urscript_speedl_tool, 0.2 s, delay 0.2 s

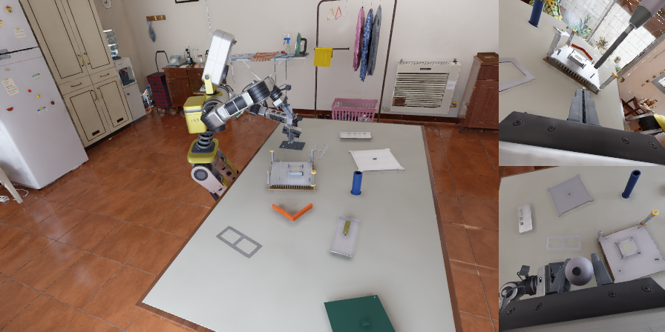R 173 595 1488, 55 82 -16, -27 0 -96, 35. L 179 794 1565, -17 23 -96, -92 -38 8, 2. Base. Camera 873, -5 52 85, 100 9 0

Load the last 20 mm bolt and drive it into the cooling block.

speedl(in_tool([0.000, 0.000, 0.000, 0.00, 0.00, 0.00]), a=5) # right
rq_move(221) # right
speedl(in_tool([0.027, -0.001, 0.123, -0.03, 0.21, 0.48]), a=5) # left
rq_move(246) # left
set_base([0.000, 0.000, 0.00])
